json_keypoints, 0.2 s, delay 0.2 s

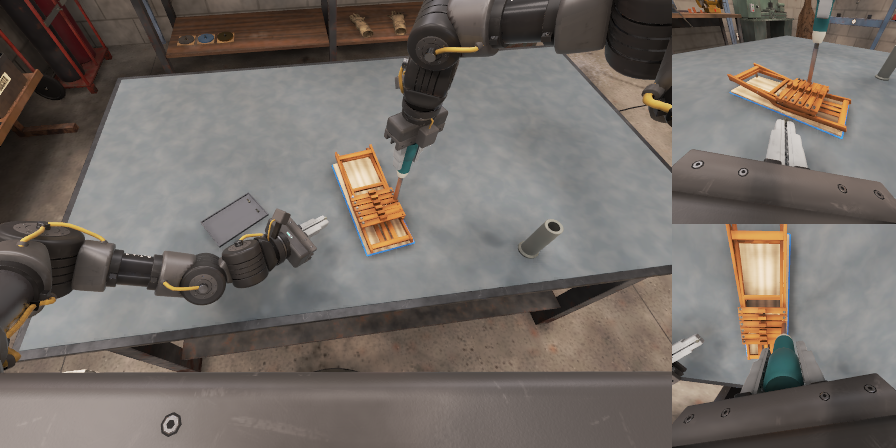R 600 -154 186, 1 0 -100, 50 -86 0, 35. L 511 34 69, 66 -67 -35, -74 -64 -18, 2. Base. Head 0 58. Camera 118 0 691, 53 0 -85, 0 -100 0
{"right": {"points": [598.6, -154.1, 306.2, 586.6, -130.1, 186.1, 614.0, -177.2, 186.4]}, "left": {"points": [431.5, 113.7, 111.2, 502.6, 26.8, 67.5, 518.7, 40.8, 71.3]}, "base": [0.0, 0.0, 0.000], "head": [-0.002, 1.012]}

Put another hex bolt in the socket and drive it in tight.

{"right": {"points": [599.0, -154.7, 301.8, 595.3, -145.2, 181.8, 605.3, -162.5, 181.8]}, "left": {"points": [421.3, 86.2, 100.9, 497.4, -4.6, 79.4, 511.8, 9.8, 79.4]}, "base": [0.0, 0.1, 0.000]}
